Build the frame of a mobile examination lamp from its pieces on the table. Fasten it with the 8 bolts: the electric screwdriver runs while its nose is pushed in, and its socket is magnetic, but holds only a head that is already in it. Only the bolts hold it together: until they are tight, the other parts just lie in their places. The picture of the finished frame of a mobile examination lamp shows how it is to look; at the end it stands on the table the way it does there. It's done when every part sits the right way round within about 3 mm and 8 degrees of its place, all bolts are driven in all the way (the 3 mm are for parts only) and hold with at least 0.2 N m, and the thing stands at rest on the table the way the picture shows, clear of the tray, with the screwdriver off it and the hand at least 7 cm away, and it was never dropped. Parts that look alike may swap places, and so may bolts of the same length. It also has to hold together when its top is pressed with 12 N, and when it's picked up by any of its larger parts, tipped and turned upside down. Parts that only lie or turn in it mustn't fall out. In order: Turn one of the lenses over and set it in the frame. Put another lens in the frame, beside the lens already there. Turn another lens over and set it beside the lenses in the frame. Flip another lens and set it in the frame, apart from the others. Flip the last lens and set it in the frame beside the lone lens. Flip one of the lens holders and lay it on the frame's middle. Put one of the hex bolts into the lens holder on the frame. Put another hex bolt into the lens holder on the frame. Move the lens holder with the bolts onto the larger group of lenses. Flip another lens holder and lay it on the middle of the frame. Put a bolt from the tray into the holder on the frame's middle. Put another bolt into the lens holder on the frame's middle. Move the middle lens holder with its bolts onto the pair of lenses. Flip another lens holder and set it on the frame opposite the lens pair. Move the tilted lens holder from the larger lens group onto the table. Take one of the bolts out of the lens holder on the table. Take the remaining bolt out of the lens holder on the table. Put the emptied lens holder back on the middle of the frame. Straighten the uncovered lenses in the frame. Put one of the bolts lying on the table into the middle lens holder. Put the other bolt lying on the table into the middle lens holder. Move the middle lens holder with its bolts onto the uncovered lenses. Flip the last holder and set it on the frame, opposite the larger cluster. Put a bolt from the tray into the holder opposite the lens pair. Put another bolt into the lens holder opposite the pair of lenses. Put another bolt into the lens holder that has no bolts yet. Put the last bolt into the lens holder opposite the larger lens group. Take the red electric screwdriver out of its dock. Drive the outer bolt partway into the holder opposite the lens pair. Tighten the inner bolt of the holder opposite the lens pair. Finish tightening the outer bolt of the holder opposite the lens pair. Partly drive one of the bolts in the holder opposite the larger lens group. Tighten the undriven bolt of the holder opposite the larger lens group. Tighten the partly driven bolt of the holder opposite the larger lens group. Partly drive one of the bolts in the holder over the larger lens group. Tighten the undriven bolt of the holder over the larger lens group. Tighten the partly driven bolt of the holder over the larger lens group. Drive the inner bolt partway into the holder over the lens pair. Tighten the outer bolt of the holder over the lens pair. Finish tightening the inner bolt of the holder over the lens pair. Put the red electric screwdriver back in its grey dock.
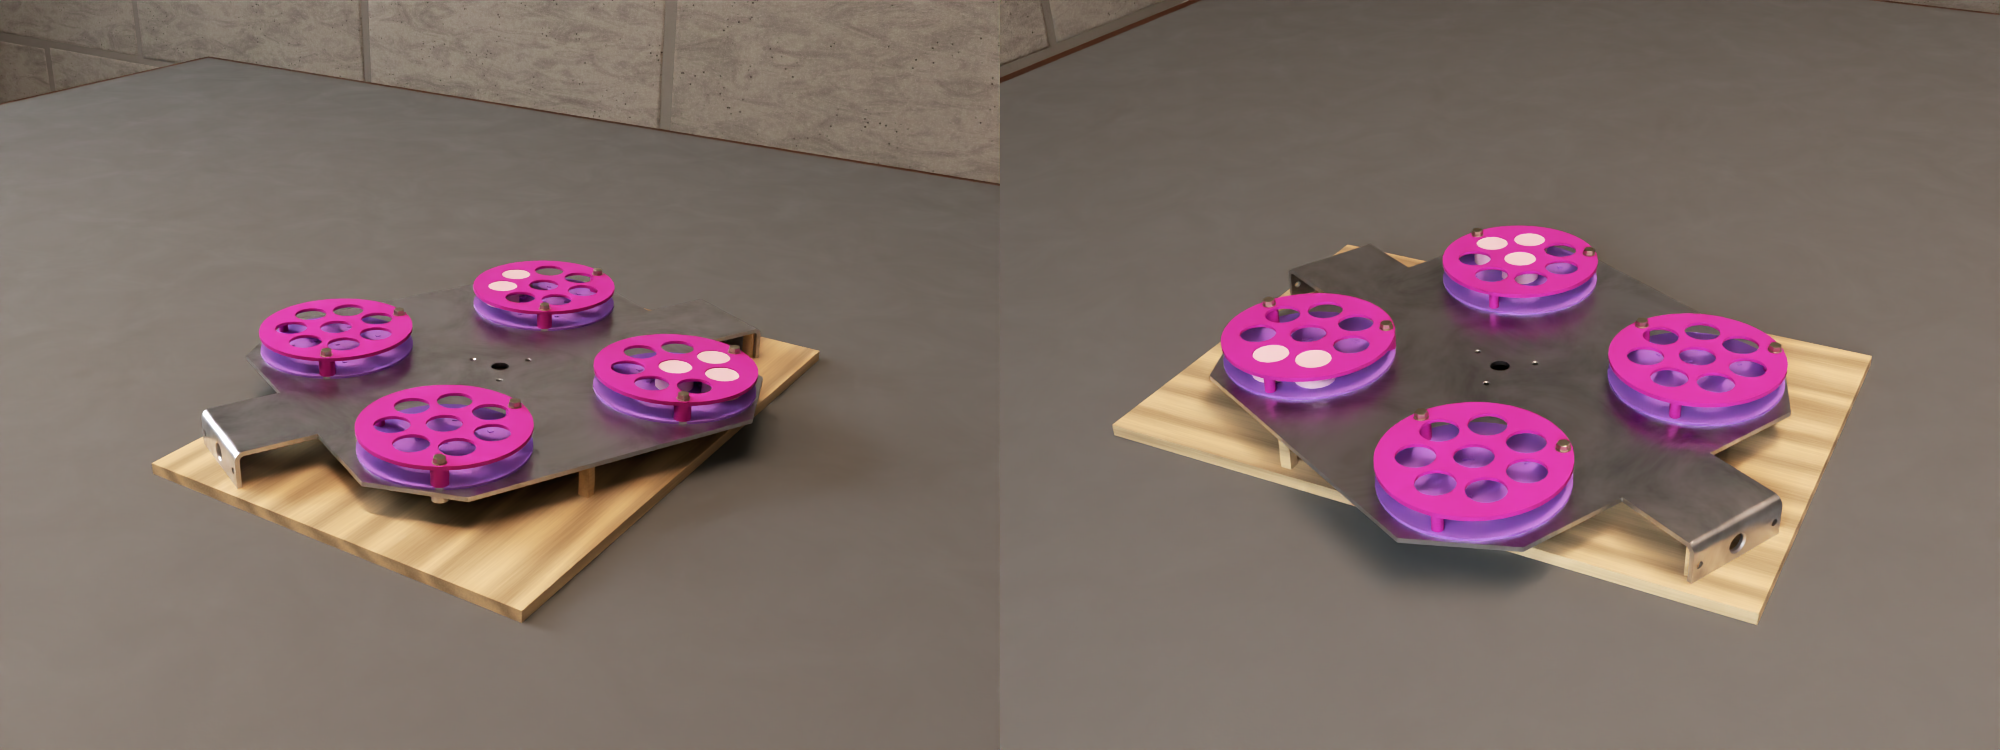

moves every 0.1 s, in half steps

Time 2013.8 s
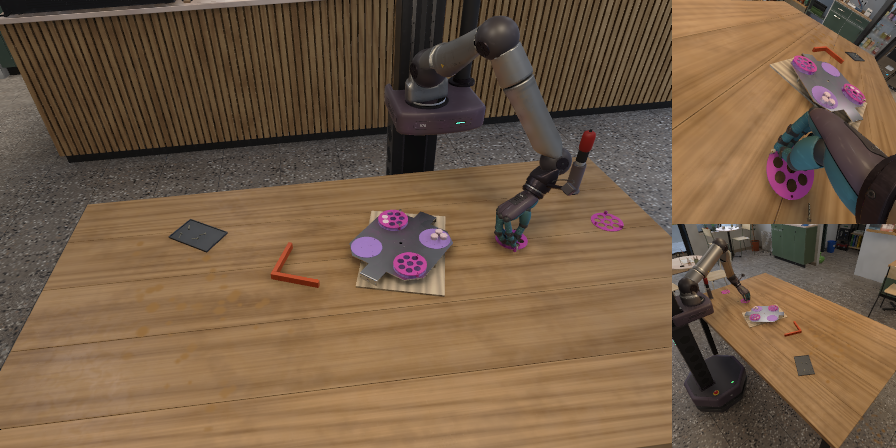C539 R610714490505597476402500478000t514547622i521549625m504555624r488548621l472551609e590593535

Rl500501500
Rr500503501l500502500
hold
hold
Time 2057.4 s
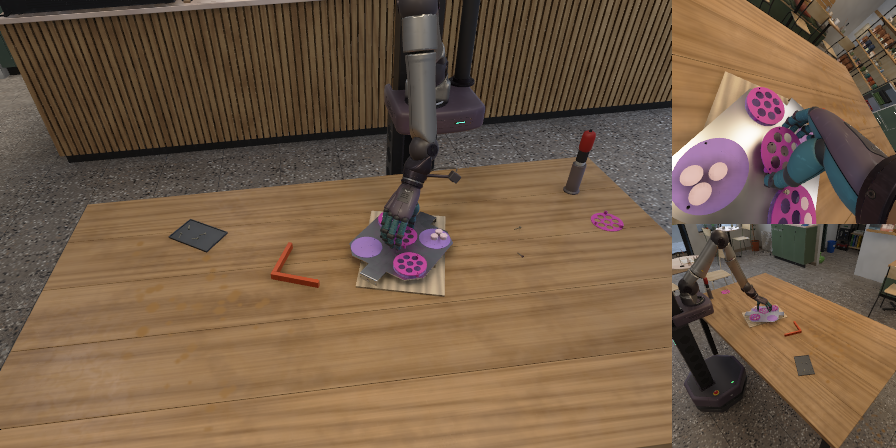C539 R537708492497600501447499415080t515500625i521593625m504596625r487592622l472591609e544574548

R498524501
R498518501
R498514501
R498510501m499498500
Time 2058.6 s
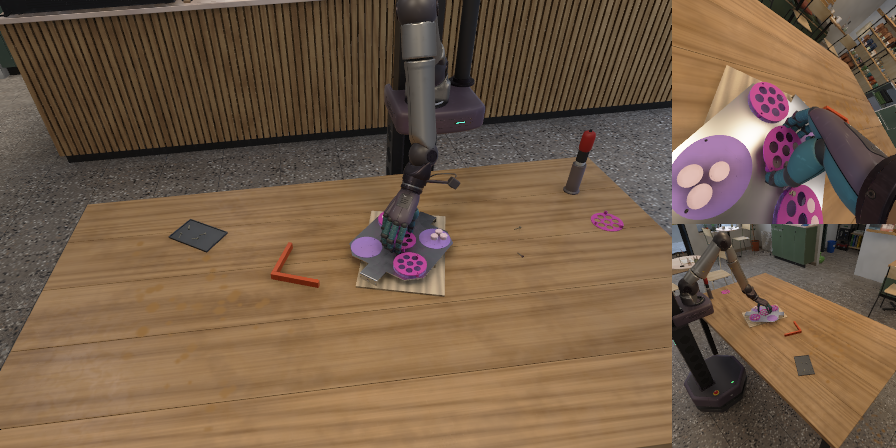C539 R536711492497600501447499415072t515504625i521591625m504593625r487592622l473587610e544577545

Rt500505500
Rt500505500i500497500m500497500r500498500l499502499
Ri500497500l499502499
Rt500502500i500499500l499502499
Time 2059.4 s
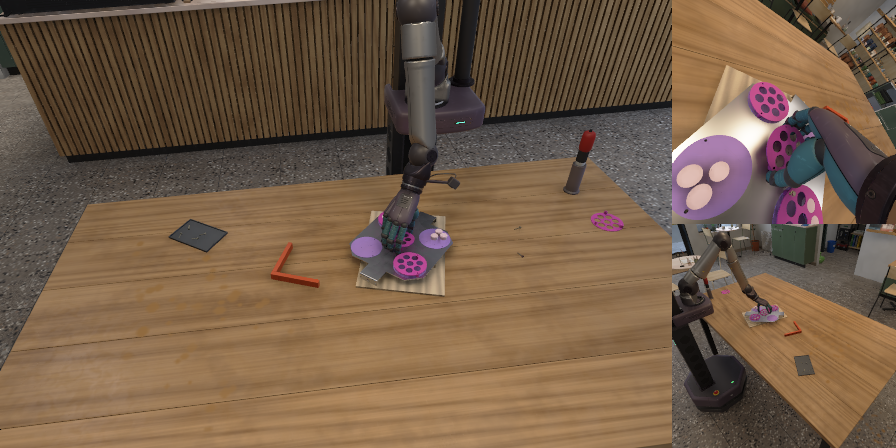C539 R536711492497600501447499415072t515505625i521592625m504592625r487593622l473586610e544577545

Rt500488500i500510500m500511500r500511500l499511496
Rt501488500i500510500m500512500r500510500l499514495
Rt501488498
Rt501492498m500505500l499507497
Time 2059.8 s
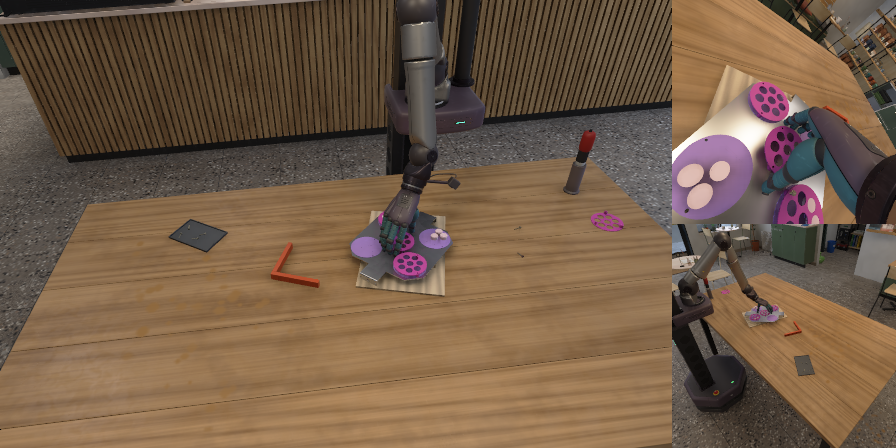C539 R536711492496600501447499415096t515490624i521603625m504604625r487604622l473598606e544577545

Rt500497499m500503500l499506497
Rt500501500
Rm500501500
Rt500502501
Rm500499500
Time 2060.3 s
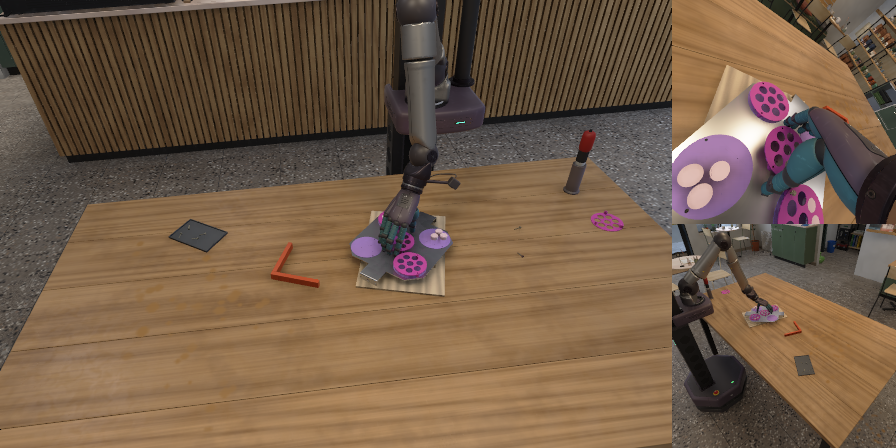C539 R536711492496600501447499415096t515490624i521603625m504606625r487604622l472602604e543577545

hold
hold
Rm500498500
hold
Rm500498500
hold
Rm500498500
hold
Rm500498501
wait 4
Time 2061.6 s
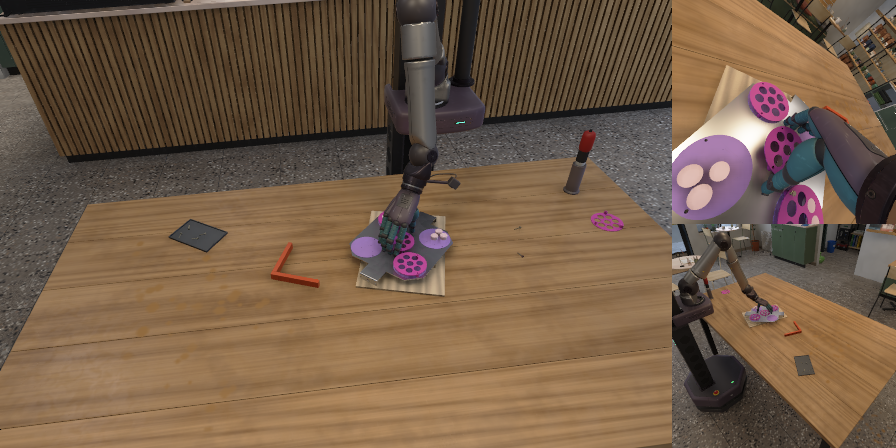C539 R536711492496600501447499415096t515491624i521603625m504603626r487604622l472602604e543577545

hold
Rm501500500
hold
hold
hold
Rm499500500
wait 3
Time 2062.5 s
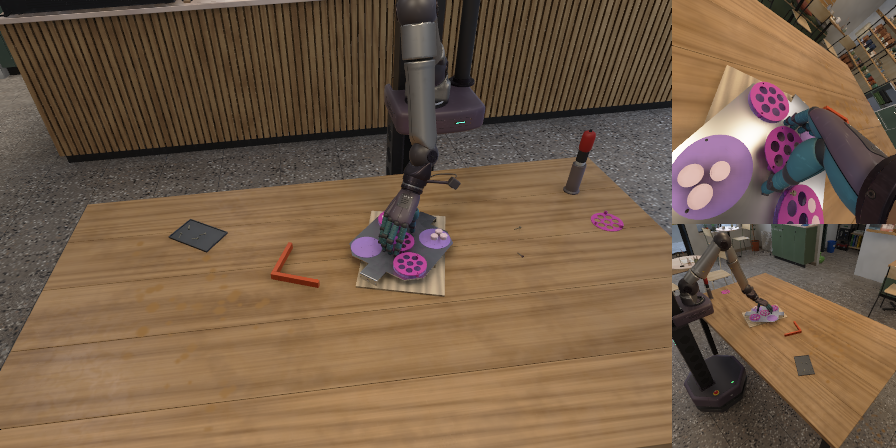C539 R536711492496600501447499415096t515491624i521603625m504603625r487604622l472602604e543577545

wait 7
Rm501500500
hold
hold
hold
hold
hold
hold
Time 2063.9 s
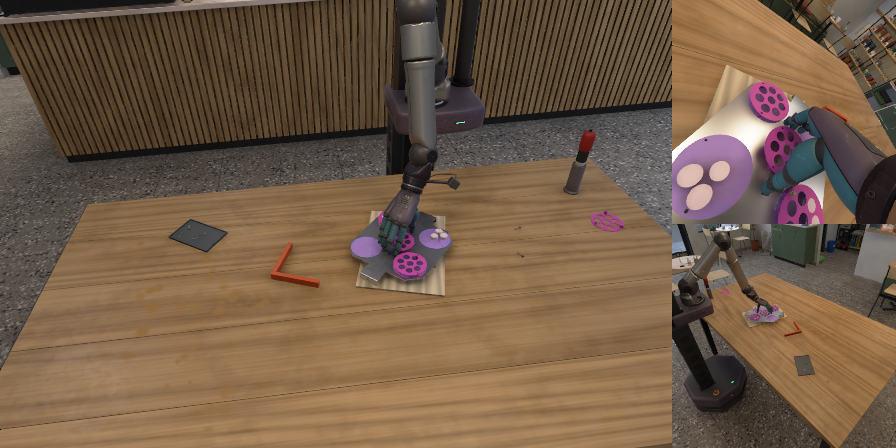C539 R536711492496600501447499415096t515491624i521603625m504603625r487604622l472602604e543577545

hold
hold
Rm499500500
hold
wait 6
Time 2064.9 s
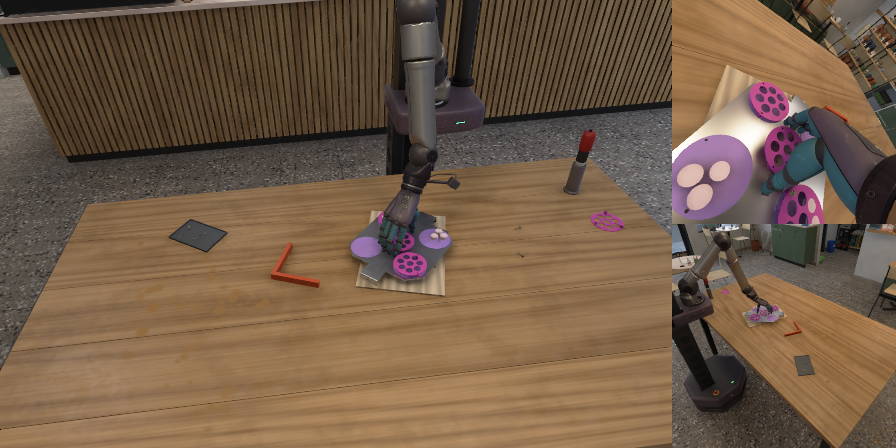C539 R536711492496600501447499415096t515491624i521603625m504603625r487604622l472602604e543577545

hold
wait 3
Rm501500500
hold
hold
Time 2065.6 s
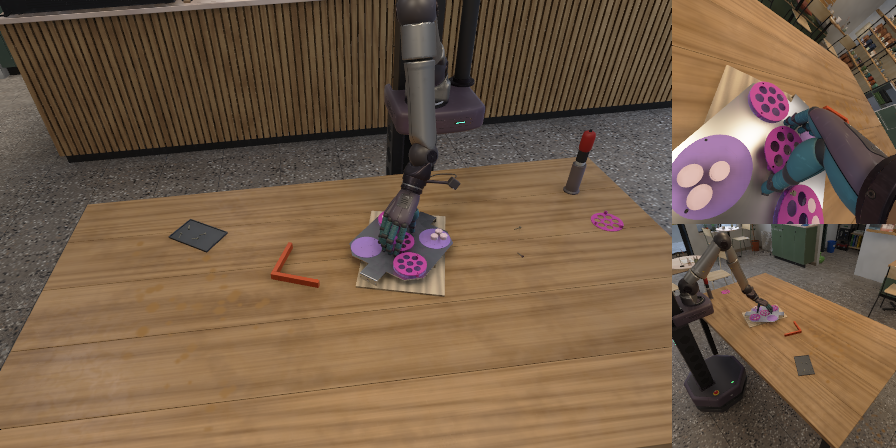C539 R536712492496600501447499415096t515491624i521603625m504604625r487604622l472602604e543577545

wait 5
Rm499500500
hold
hold
hold
hold
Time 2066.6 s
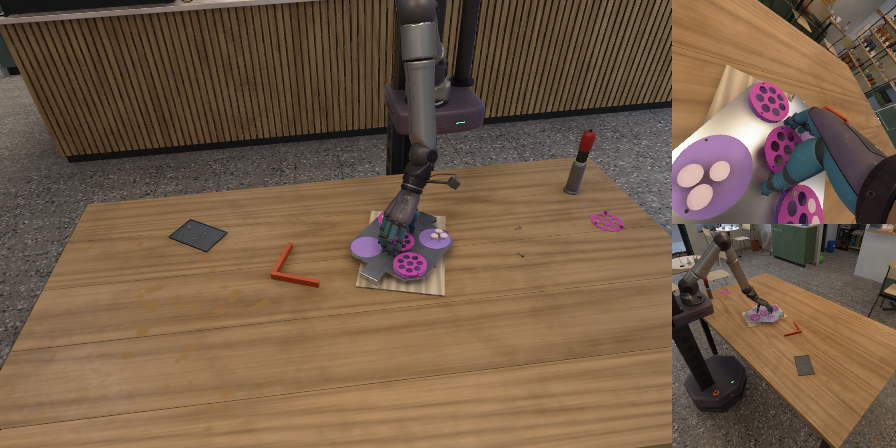C539 R536712492496600501447499415096t515491624i521603625m504604625r487604622l472602604e543577545

hold
hold
hold
Rm501500500
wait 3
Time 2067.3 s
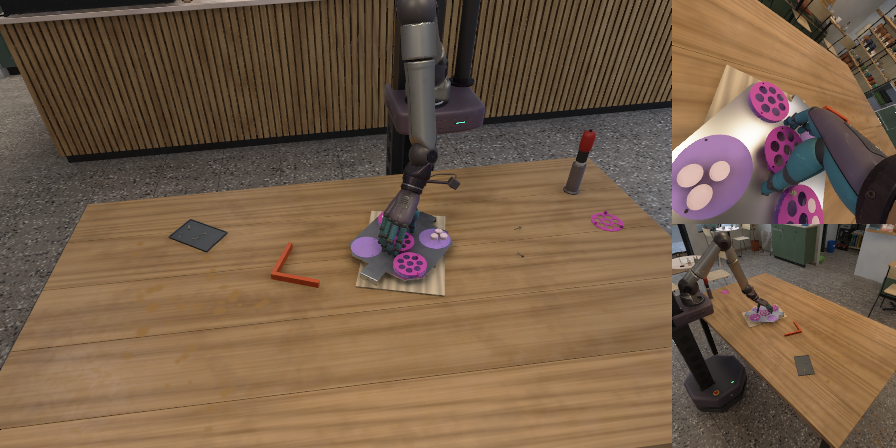C539 R536712492496600501447499415096t515491624i521603625m504604625r487604622l472602604e543577545

hold
hold
hold
hold
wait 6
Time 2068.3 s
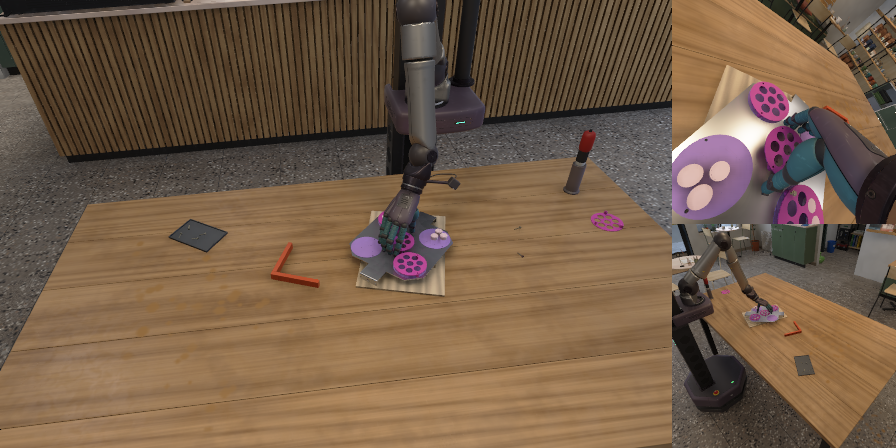C539 R536712492496600501447499415096t515491624i521603625m504604625r487604622l472602604e543577545

hold
hold
hold
hold
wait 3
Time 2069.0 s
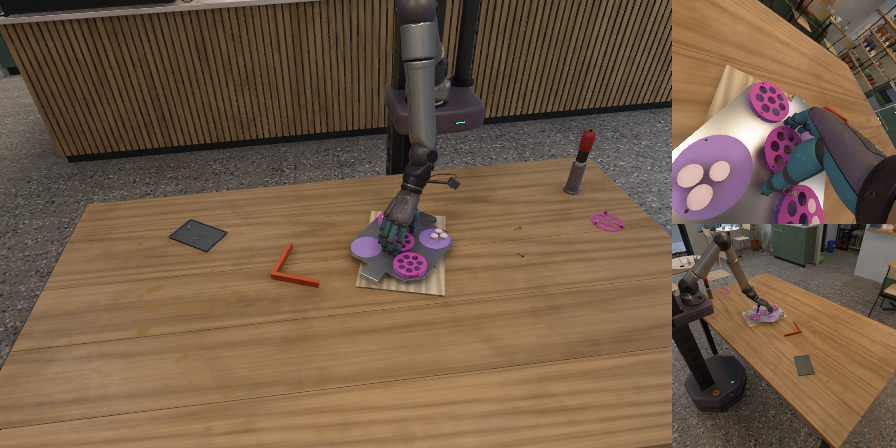C539 R536712492496600501447499415096t515491624i521603625m504604625r487604622l472602604e543577545

hold
Rm499499501
hold
hold
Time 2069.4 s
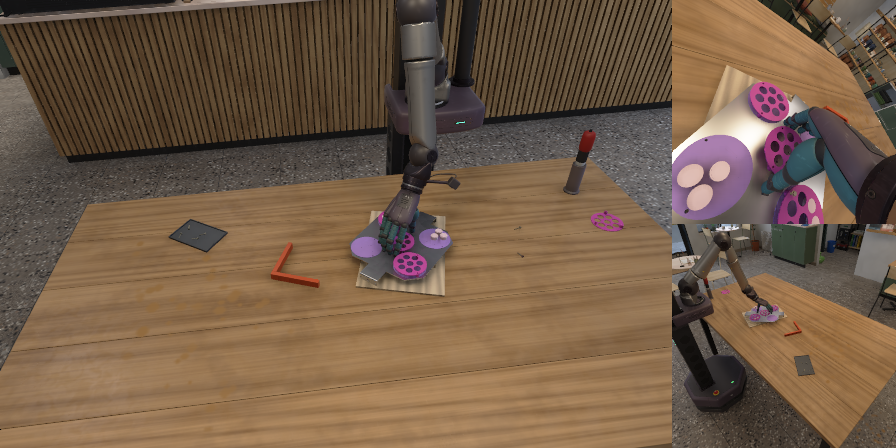C539 R536711492496600501447499415096t515491624i521603625m504604626r487604622l472602604e543577545

hold
hold
hold
Rm500500499
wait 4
Rt499500500
Rm500500501
hold
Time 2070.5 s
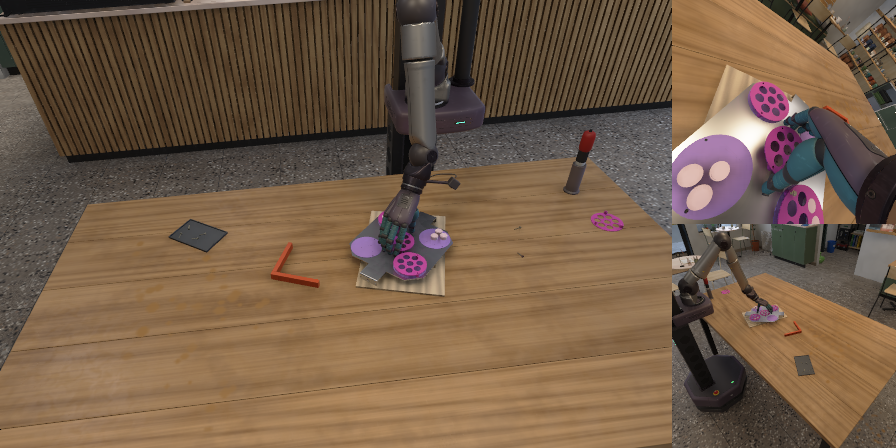C539 R536712492496600501447499415096t515491624i521603625m504603625r487604622l472602604e543577545

hold
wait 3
Rm501500500
hold
hold
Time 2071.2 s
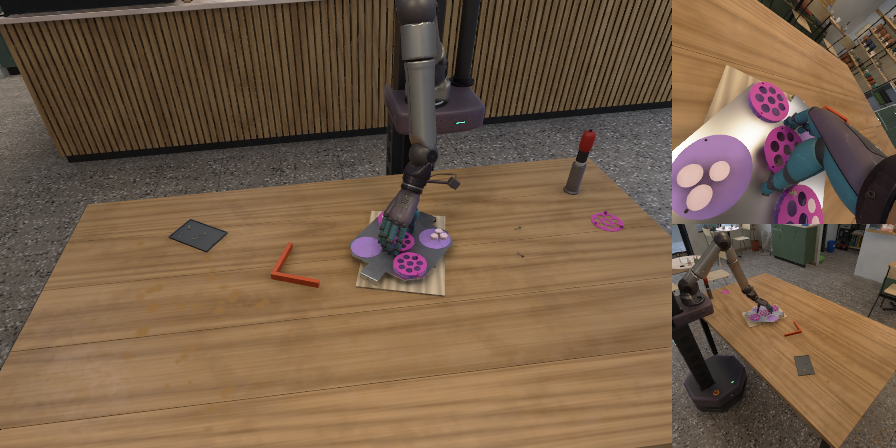C539 R536711492496600501447499415096t515491624i521603625m504604625r487604622l472602604e543577545

R501500502
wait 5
Rm500499500
hold
hold
hold
hold
R500496503m500499500
R500490503
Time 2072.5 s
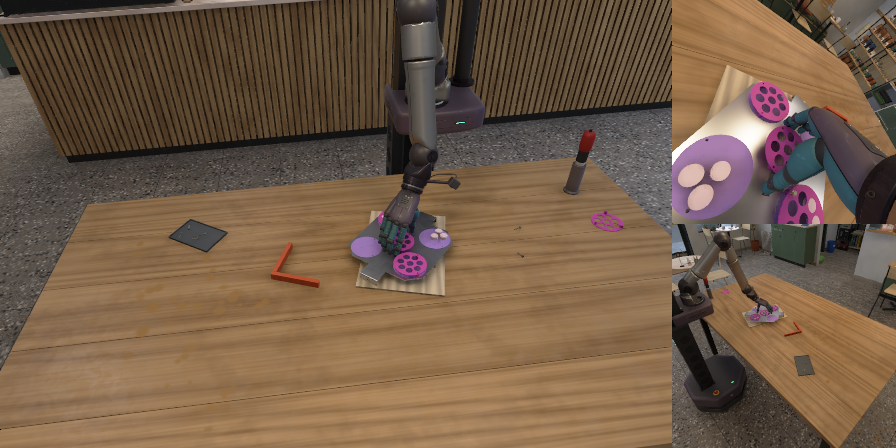C539 R536711492496600501447499415096t515491624i521603625m504603625r487604622l472602604e544577545

R500480503
R500468500
R500458500
R500452500m500501500
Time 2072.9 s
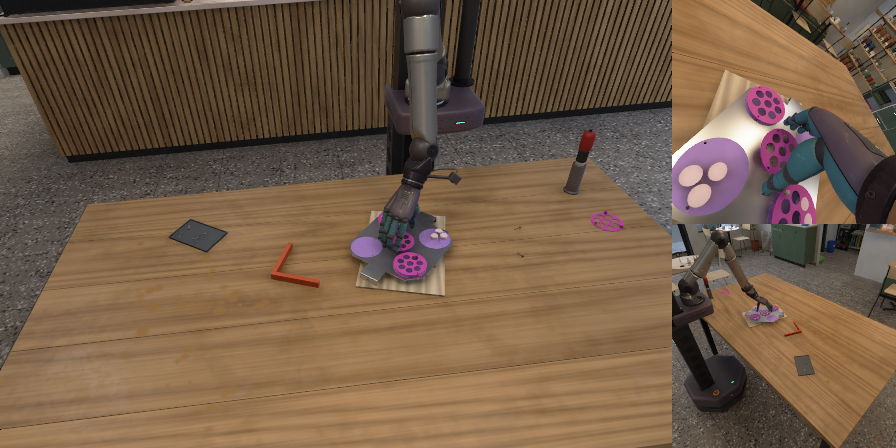C539 R536707492496600501447499415096t515491624i521603625m504603625r487604622l472602604e546574548

R501458502
R500466503
hold
hold
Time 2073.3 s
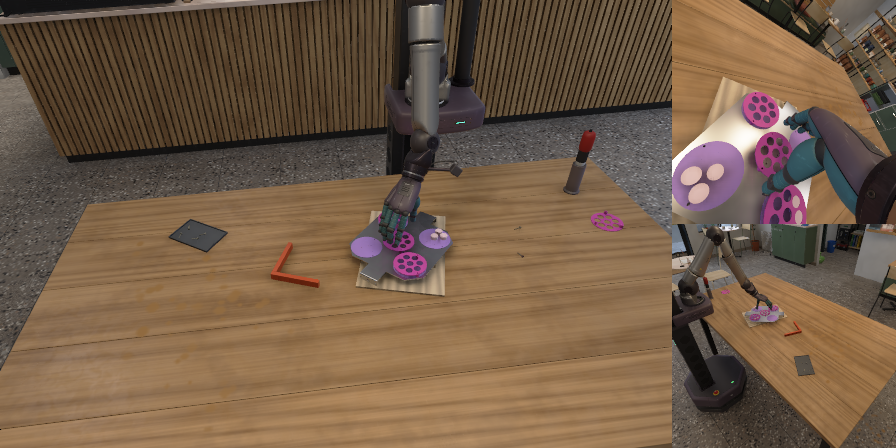C539 R536702492496600501447499415096t515491624i521603625m504604625r487604622l472602604e549570552

hold
R500498500
hold
hold
R500498503
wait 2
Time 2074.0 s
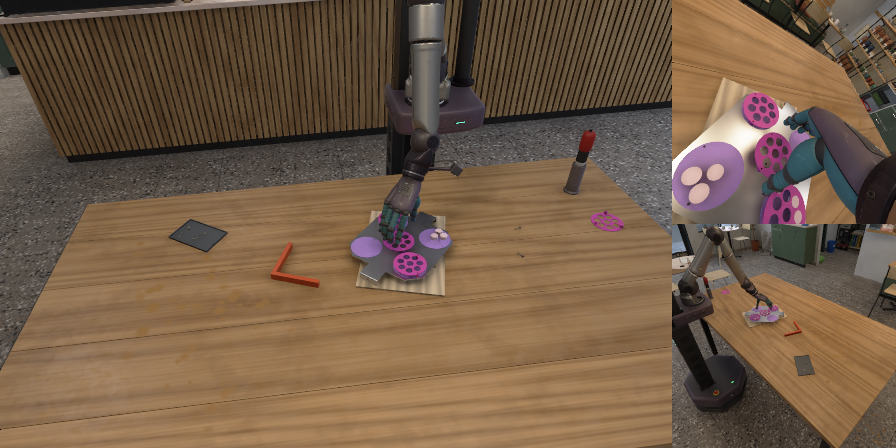C539 R537701492496600501447499415096t515491624i521603625m504604625r487604622l472602604e549569552

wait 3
Rm500499500
Rt500499500i498501500m500485499r500492501l500499500
Rt500498499i496502499m500455484r500463495l502480506
Rt500498499i495503498m501448464r502444473l505451496
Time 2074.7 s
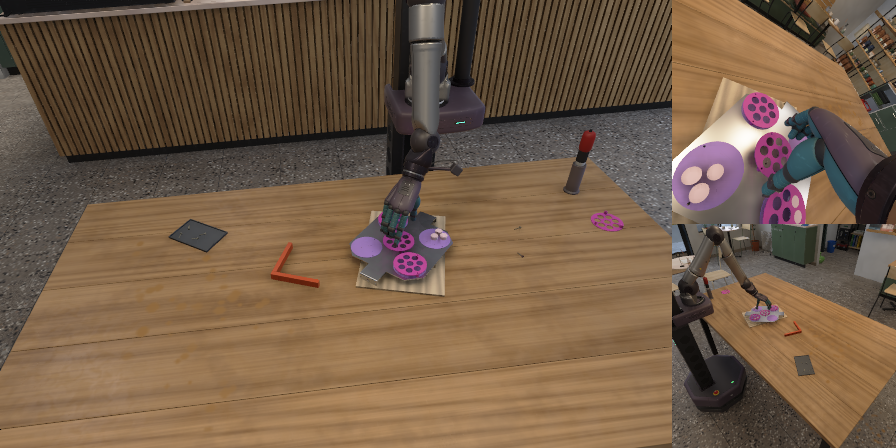C539 R537701492496600501447499415082t514489623i518603625m504568616r486576620l474586610e549569552

Rm502463454r503451449l507443468
Rm502485468r505477456l505465451
Rt500499500m501496486r501495475l503492465
Rm500499496r500500492
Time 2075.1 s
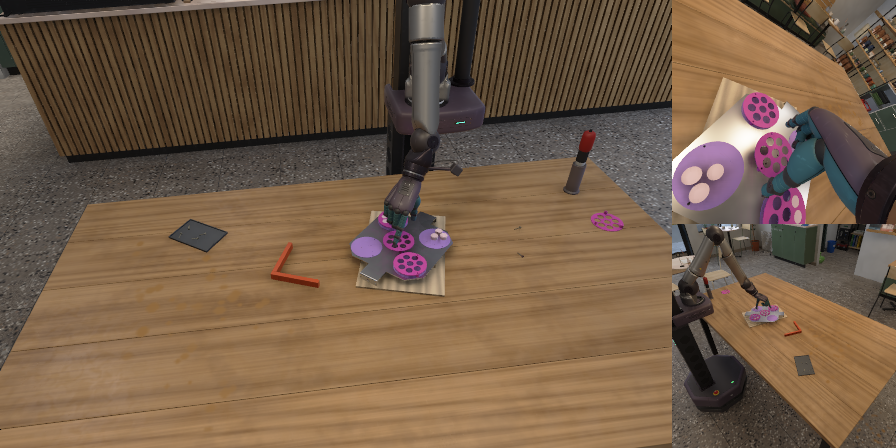C539 R537701492496600501447499415070t515488623i516602625m506543575r490540569l478538564e549569552

Rr500500496l501500495
Rm500500499l501500498
Rl500500498
hold
hold
Rl500501499
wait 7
R501498502500498500500
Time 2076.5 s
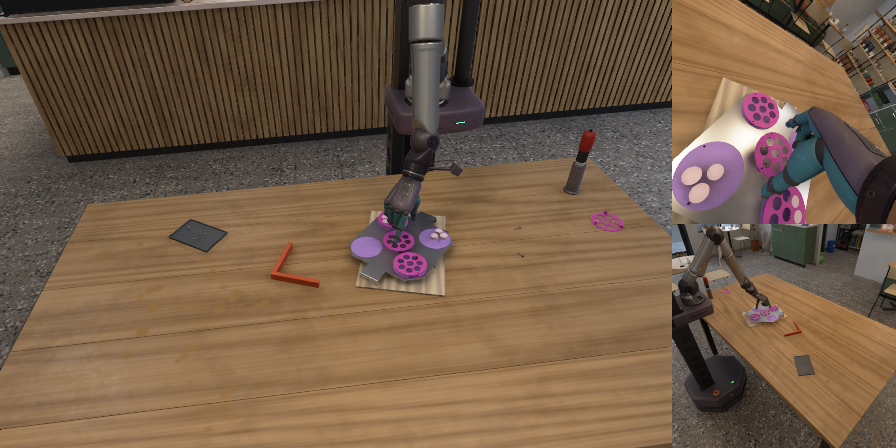C539 R537701492496600501447499415070t515488623i516602625m506543574r490540566l479539560e549569552

R501498502503494500500t500508501i499496500
R506498501504488499500t500516501i499489501
R510498503509480499500t500515499
R512496503512472499500t500511494i500494498
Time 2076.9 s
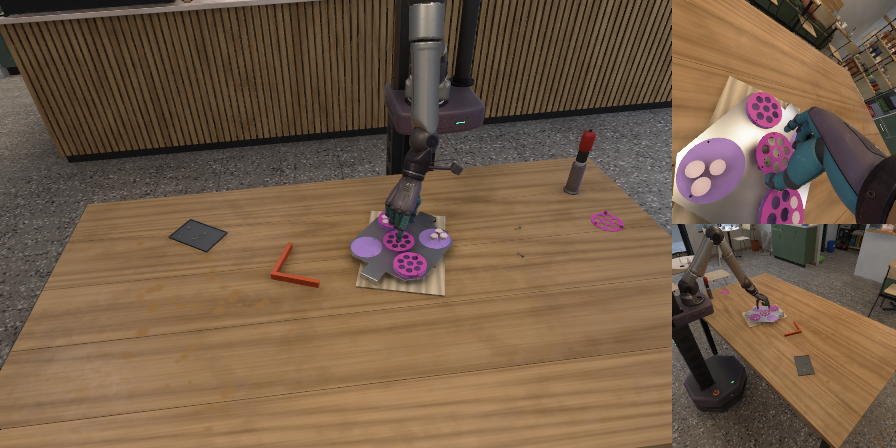C539 R538701492497600504453502412048t515504623i515590626m506543574r490540566l479539560e550569552

R518496504515464497500t501511487i500494491
R520494503515460497500t501510485i500491485
R521496505516456495500t501511489i501490484
R522496506515454497500t501511494i502490490
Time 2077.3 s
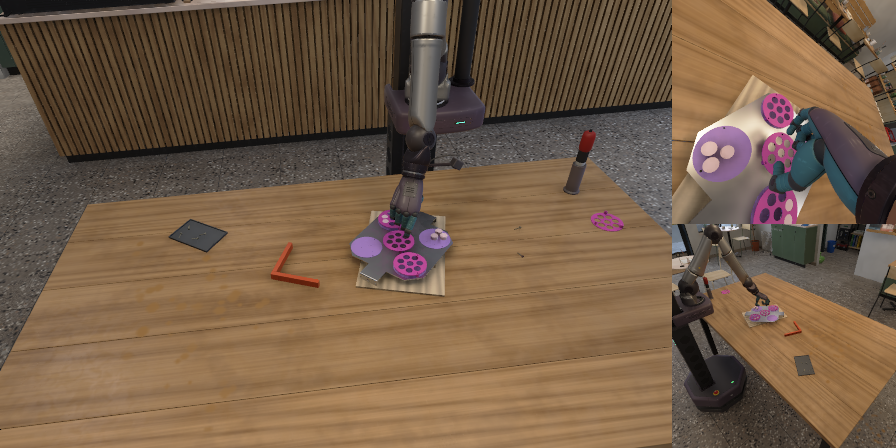C539 R541701492497599512474510404027t516518608i516578609m506543574r490540566l479539560e552568553

R522496506515454497500i502490497
R521496505512452496500t500506498i500497498m500500499r500500499l500500499
R521496505512452496500t501510497i501495497m500500497r500500497l500500497
R520496508509452496500t502515495i502490495m500500497l501500497
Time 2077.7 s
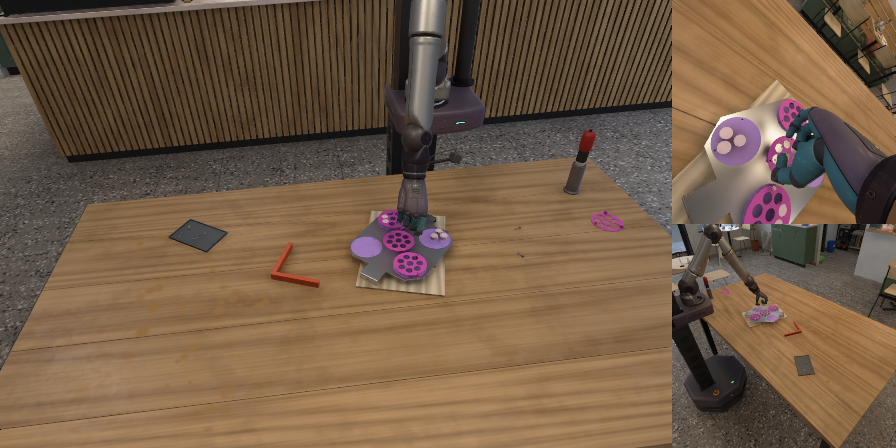C539 R544701493494598518499518402012t517530604i517569605m506544572r490540564l478539558e551568554

R520496508509452496500t502514496i502488496m500500497r500500497e488502501
R521496509509452496500t501506498i501493498m500500497r500500497l501501498
R523496508506452495500t498487505i498507505m500500502r500500502l500500502
R523496508505452494500i498509505m500500502r500501504l500499503
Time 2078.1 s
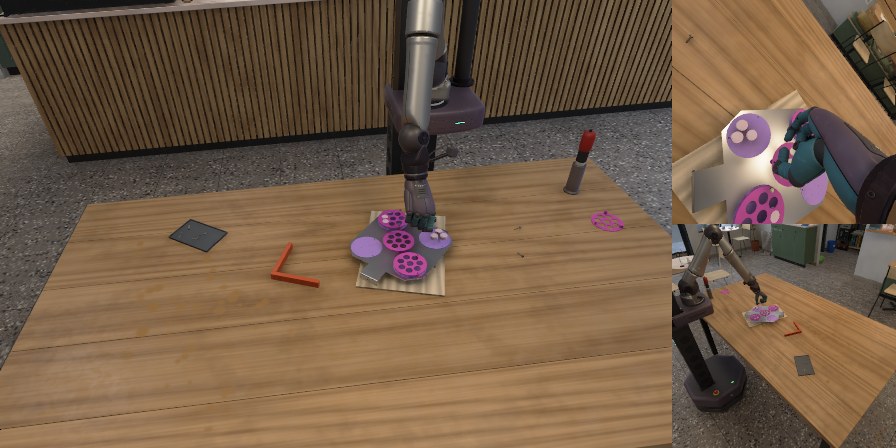C539 R547700494491598520522522405002t518536603i518562604m506543570r490540562l479540556e550568554

R520494508505452494500t499488503m500500502
R519494509503452493500m500500503r500500502
R521494509503450493500l500500501
R521496509500452493500
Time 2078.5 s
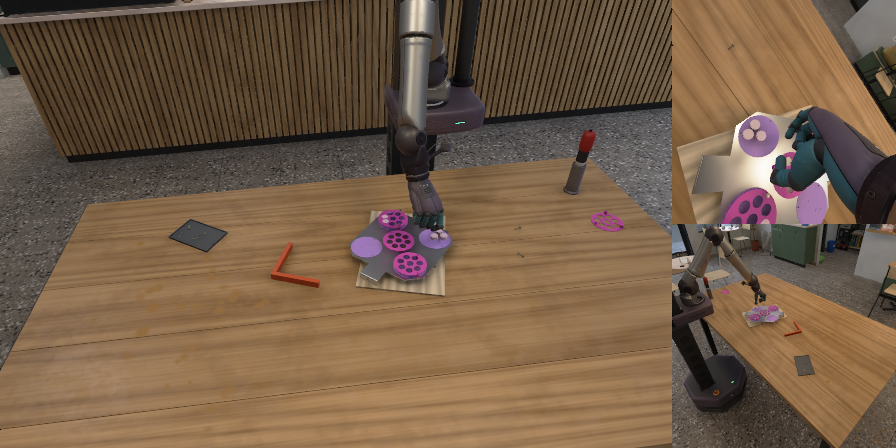C539 R551699495489597520550523416017t517524606i517569608m506543574r491540566l479539559e545569554

R521496509500450493500
R520496510499452491500
R520496510499452491500
R521496512497452490500
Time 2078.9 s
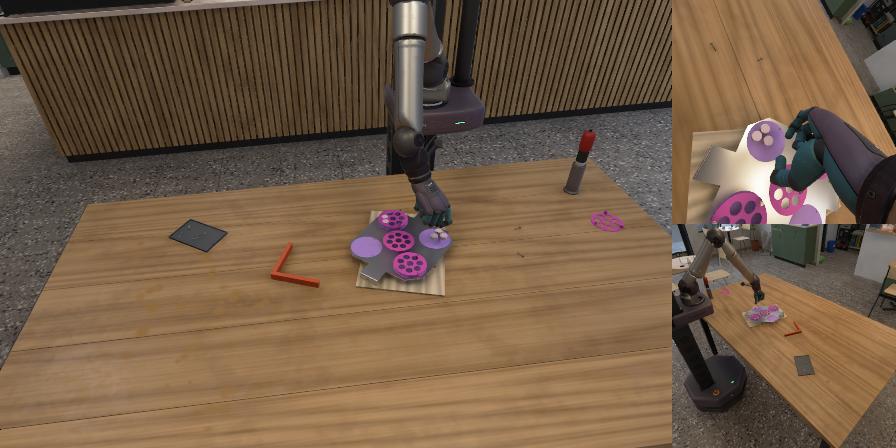C539 R554699496488598517568520430017t517524606i517569608m506543575r491540566l479539560e540570554

R519496513495452489500
R518494512495452489500
R518494512493452487500
R518494512493452487500
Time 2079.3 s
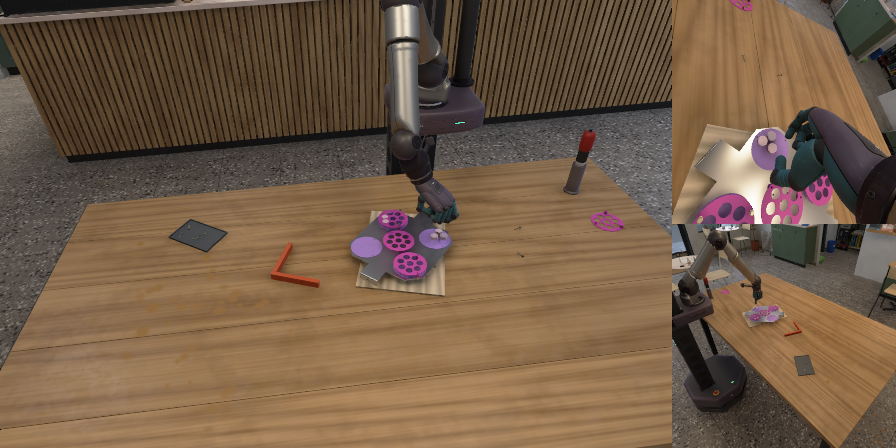C539 R558699498490599511587514453017t517524606i517569608m506543575r491540566l479539560e535572554

R518496514491452487500
R518496514491454487500
R517496513491456487500
R515496511491460487500
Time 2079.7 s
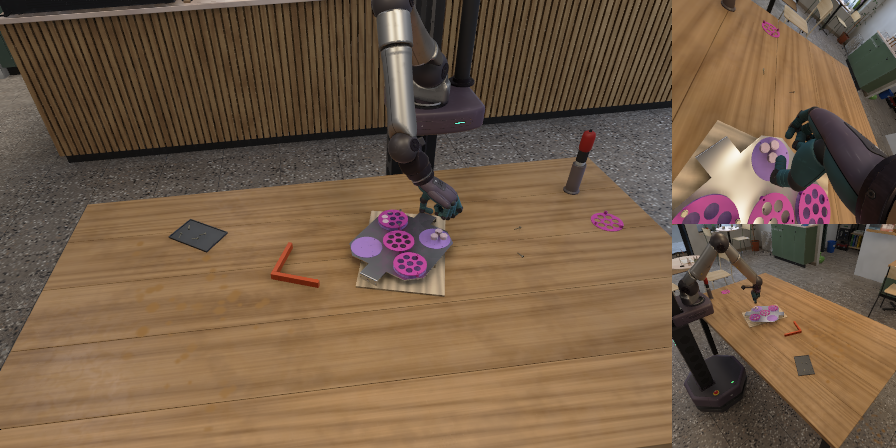C539 R561698499495600504597506476017t517524606i517569608m506543575r491540566l479539560e530575554

R513496511492466489500
R509496509494474492500
R505498506495482494500
R504498505499488496500
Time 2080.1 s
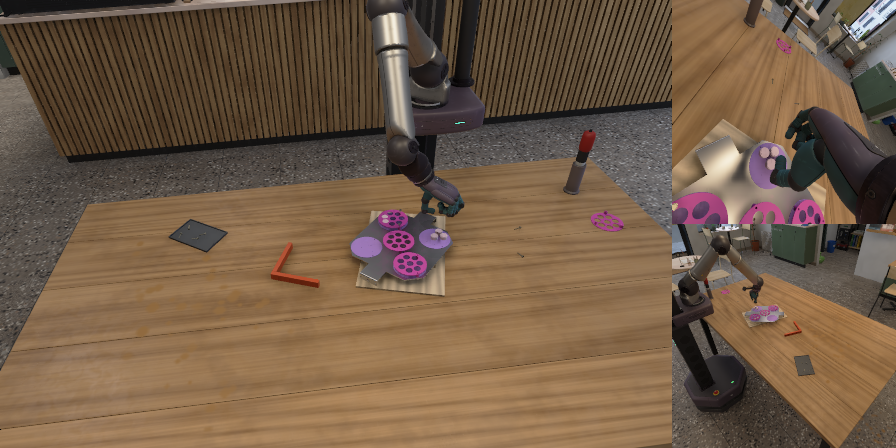C539 R562698500499600500599501489017t517524606i517569608m506543575r491540566l479539560e527577554

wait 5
R501500502
hold
hold
hold
hold
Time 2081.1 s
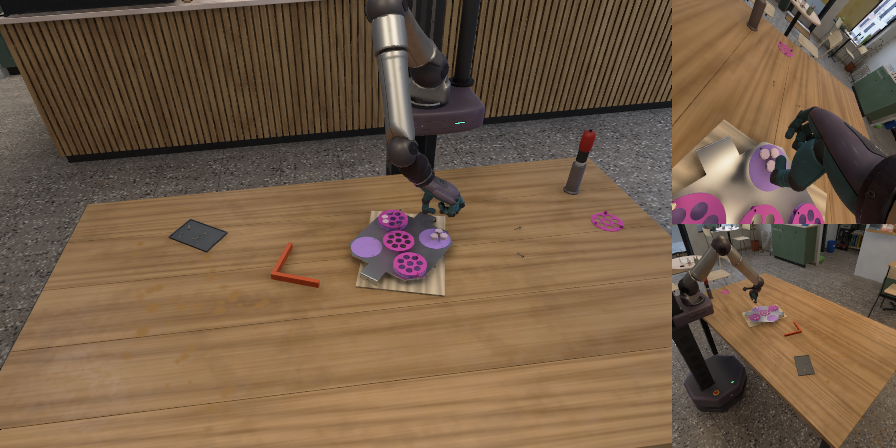C539 R563698500500600500600500491017t517524606i517569608m506543575r491540566l479539560e526578553

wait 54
R500506503
R500516503t500501500i500499500
R500534503
R500550503
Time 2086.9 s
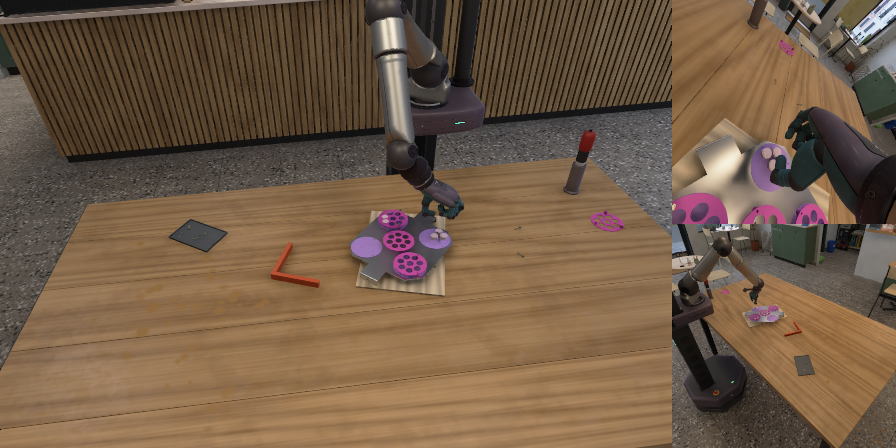C539 R562700501500600500600500491016t517525606i517569608m506543575r491540566l479539560e525579552

R500562503
R500564503
R501558504
R501548504
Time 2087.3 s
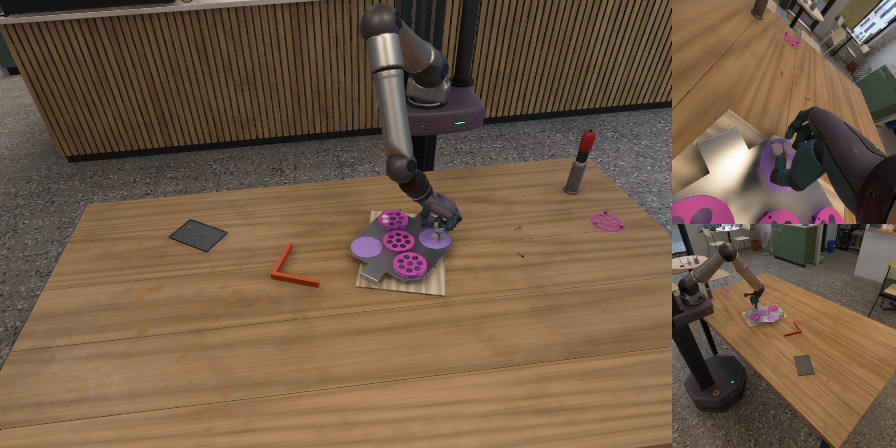C539 R562711501500600501600500492016t517525606i517568608m506543575r491540566l479539560e523586548

R501534504e495524484
R501524502
R500514500
R500508500
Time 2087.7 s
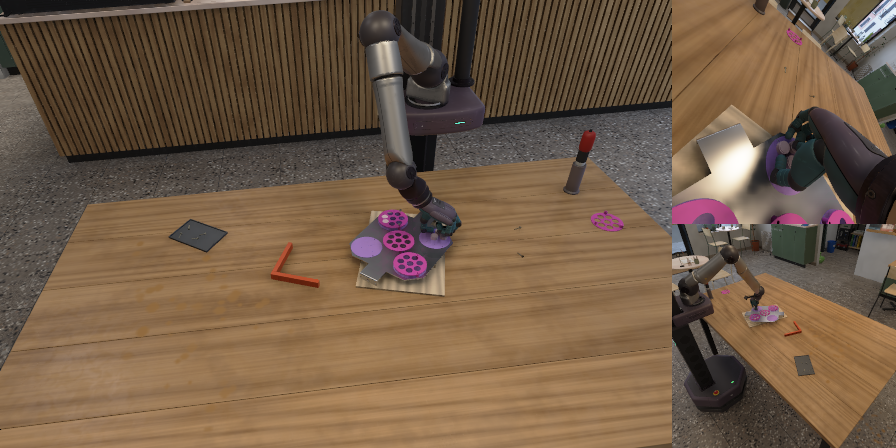C539 R563715501500600500600500492016t517525606i517568608m506543575r491540566l479539560e522589546

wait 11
R500500503
hold
R500502503
hold
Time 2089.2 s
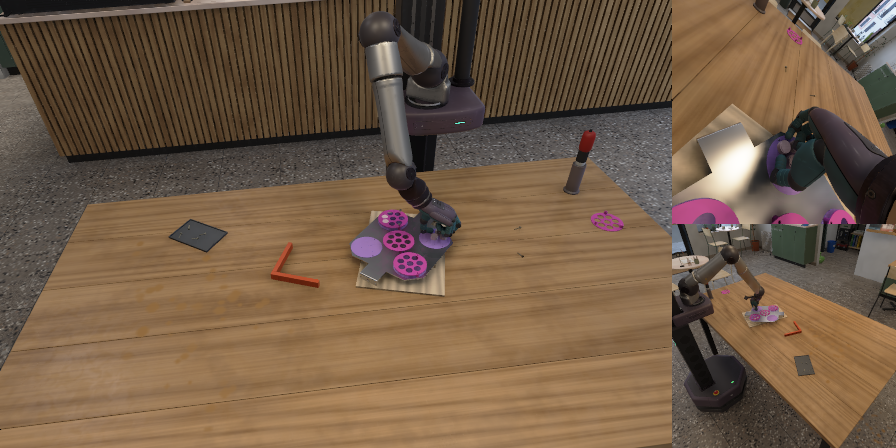C539 R562715501500600500600500492016t517525606i517568608m506543575r491540566l479539560e522590546

hold
hold
hold
hold
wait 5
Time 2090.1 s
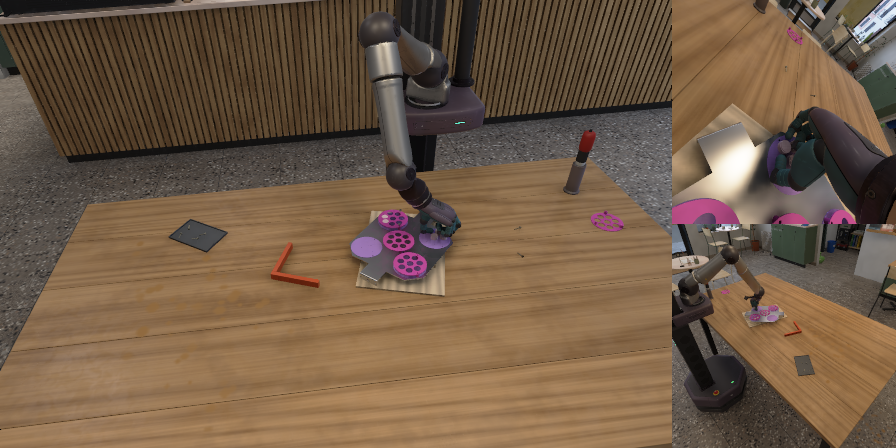C539 R562715501500600500600500492016t517525606i517568608m506543575r491540566l479539560e522590545

Ri500499500
Rt500504500i500495500
hold
Rt500504500i500495500
Ri500495500
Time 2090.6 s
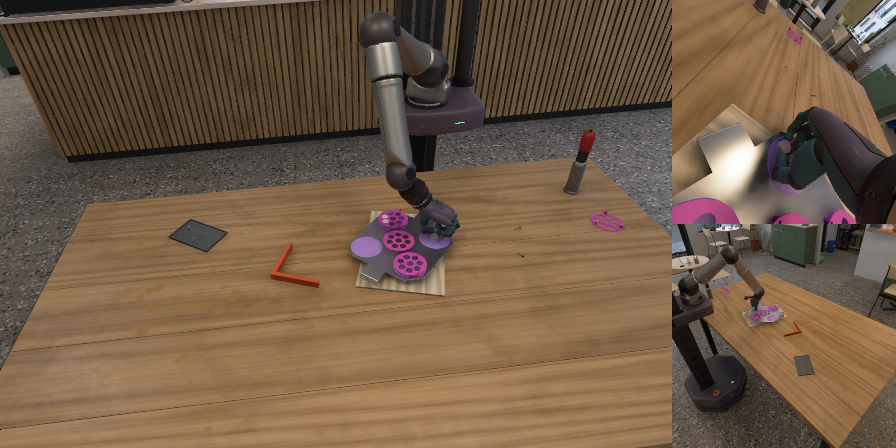C539 R562715501500600500600500492010t517529606i518564608m506543575r491540566l479539560e522590545

Rt500502500i500495500
Ri500501500
Rt500500499i500498499m500500499r500500499l500500499
Rt500502498i500497498m500500497r500500497l500500497
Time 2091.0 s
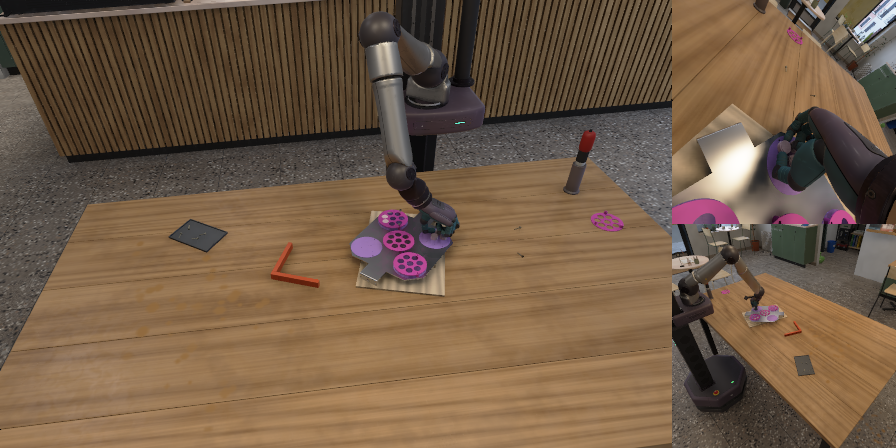C539 R562715501500600500600500492008t517530606i518562608m506543574r491540566l479539560e522590545

Ri501495499l501500497
Rm500500497r500500497
Rt501502500m500500497r500500497l500500497
Rm500500497
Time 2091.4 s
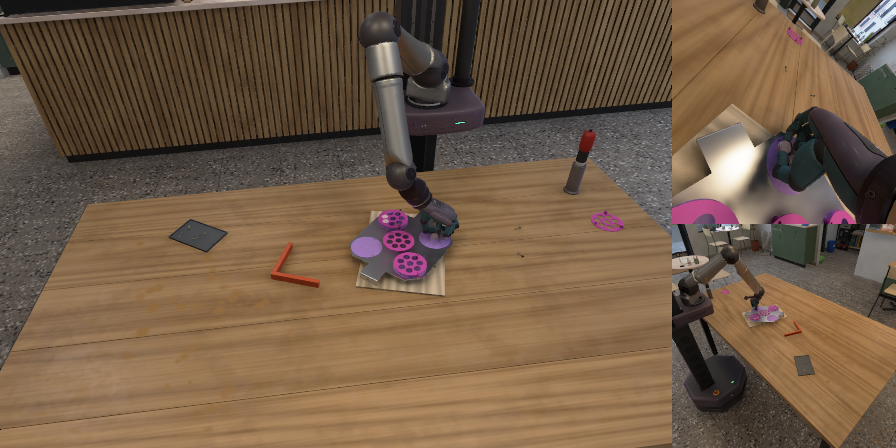C539 R563715501500600500600500492007t518531606i518561608m506543570r491540562l479539556e522590545

Rm500500497r500500497l500501498
Rt500503499i501494498m500500497l500501499
Ri501494497m500500497r499501498l500501499
Rm500500497r499501498l500501498
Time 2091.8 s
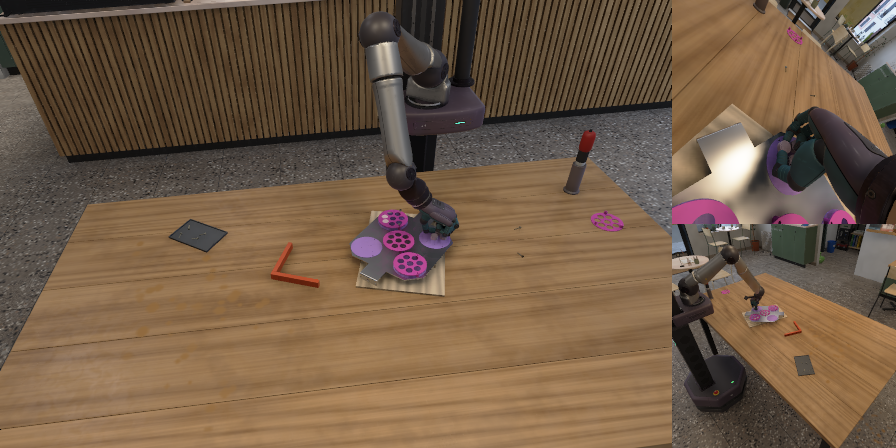C539 R563715501500600500600500492006t518532606i518561608m506543567r491540559l479540554e522590545

Rt500503498m500501498
Rm500501498r500501498
Rt500504499i501494498l500501499
Rm500501499r500501499
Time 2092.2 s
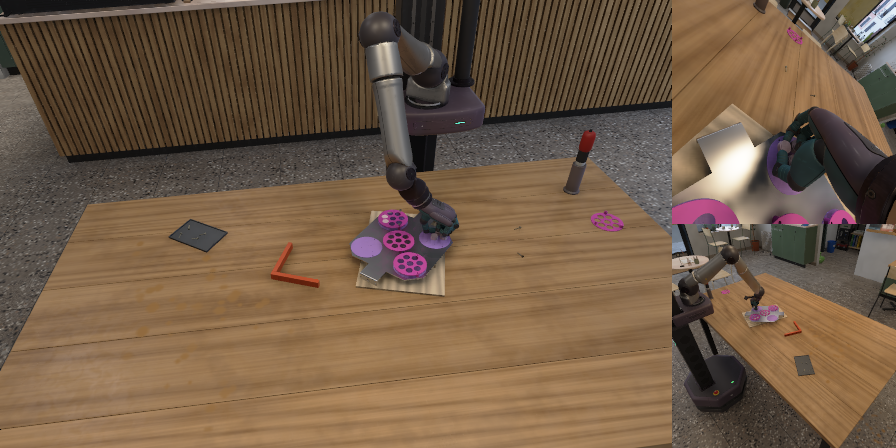C539 R562715501500600500600500492006t518532606i518561608m506544564r490542557l479541552e522590545

Rr500501499
Rt500504498
hold
Ri501494497
hold
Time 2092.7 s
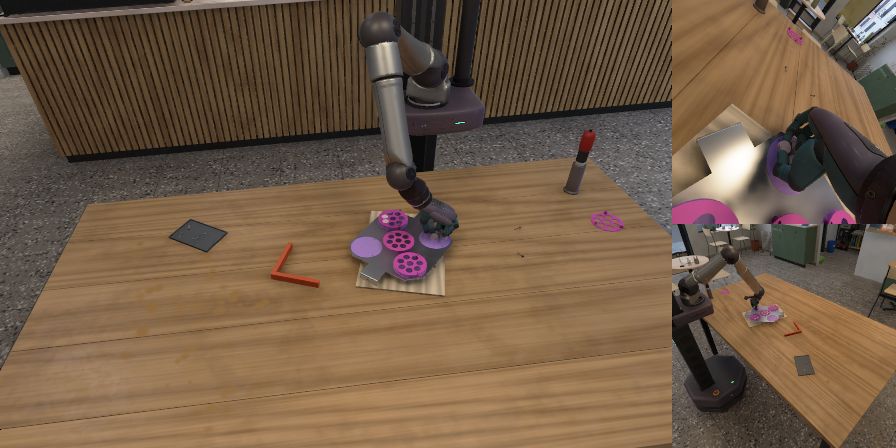C539 R563715501500600500600500492005t518532606i518560608m506545563r490543556l479542551e522590545

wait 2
Rt500502499i500497499
Rt500499500i500501500
Rt500497500i500502500
Rt500495500i500505500
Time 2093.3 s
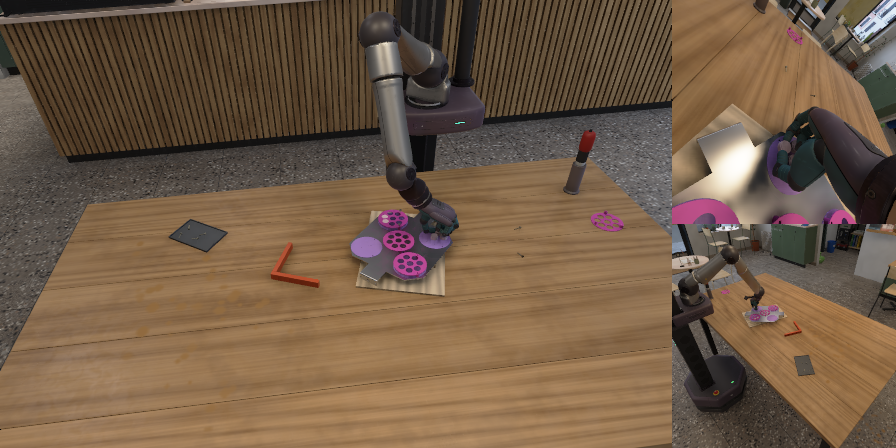C539 R562715501500600500600500492006t518532606i518561608m506545563r490543556l479542551e522590545

R501498502t500493500i499510500m500499503r500499503l500499502
Rt499495500i498510500m500500506r500498506l500499504
Ri498508500m500500506r500498506l500498505
Rm500500506r500499506l500499505
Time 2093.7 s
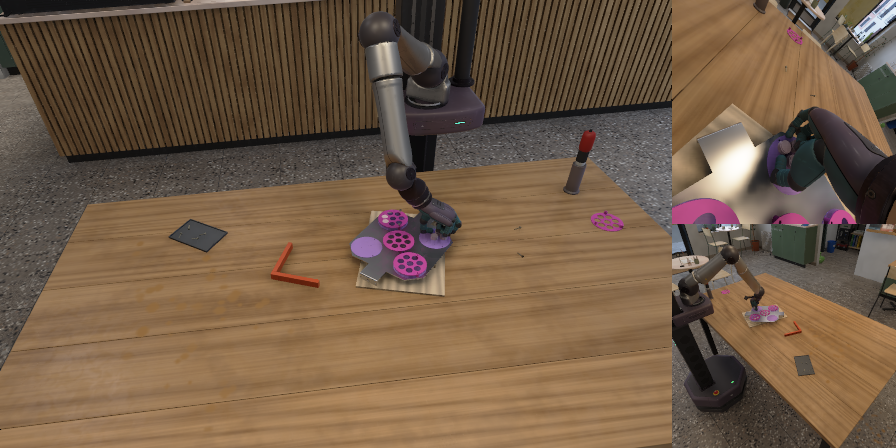C539 R562715501500600500600500492019t517525606i517572608m506545568r490541561l479540555e522590545

Rm500499505l500499504
Ri500498500m500499504r500500503
Ri500497500
Ri500497500
